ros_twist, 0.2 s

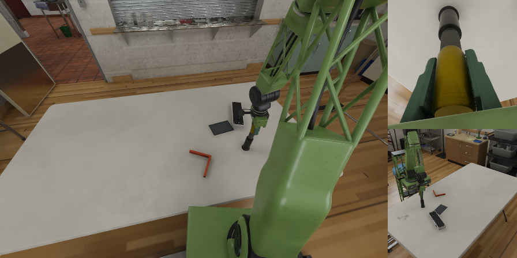R 547 -110 156, 2 -15 -99, 100 3 1, 34. Base. Head 2 48. Camera 19 197 747, 67 2 -74, 3 -100 0

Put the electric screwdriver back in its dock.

twist: {linear: {x: -0.004, y: 0.001, z: -0.004}, angular: {x: 0.00, y: 0.00, z: 0.00}}
gripper: {position: 0.056}
cmd_vel: {linear: {x: 0.000, y: 0.000}, angular: {z: 0.00}}
head: {pan: 0.00, tilt: 0.00}
